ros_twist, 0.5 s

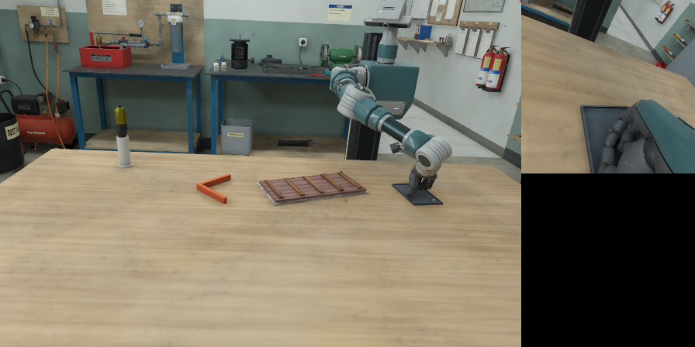R 545 -15 -2, -12 -12 -99, -89 45 5, 0, tips 18 39 106, 19 53 107, 6 43 74, -10 41 66, -21 40 59. Base. Camera 1684 -523 527, -92 2 -38, 1 100 4

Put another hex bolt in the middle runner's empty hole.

twist: {linear: {x: 0.000, y: 0.000, z: 0.000}, angular: {x: 0.00, y: 0.00, z: 0.00}}
gripper: {position: 0.001}
thumb: {thumb_x: 0.000, thumb_y: 0.003, thumb_z: 0.001}
index: {index_x: 0.000, index_y: 0.000, index_z: 0.000}
middle: {middle_x: 0.000, middle_y: 0.000, middle_z: -0.007}
ring: {ring_x: -0.001, ring_y: 0.001, ring_z: -0.008}
little: {little_x: 0.000, little_y: 0.002, little_z: -0.007}
cmd_vel: {linear: {x: 0.000, y: 0.000}, angular: {z: 0.000}}
